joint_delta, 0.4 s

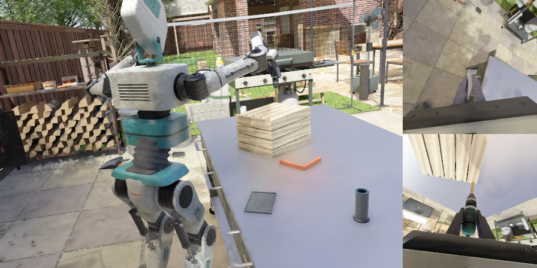R joints 103 31 -85 57 -111 80 -137, 726 -316 1105, 55 -17 -81, 30 96 0, 34. L joints 69 68 -40 117 -109 103 109, 489 373 1068, 49 10 -87, 83 -35 43, 12. Torso joints 347. Base. Camera -1069 -991 1380, 79 54 -29, 53 -84 -11

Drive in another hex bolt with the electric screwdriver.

R496499500496503498499466 L501498499499499501500500 B500500500
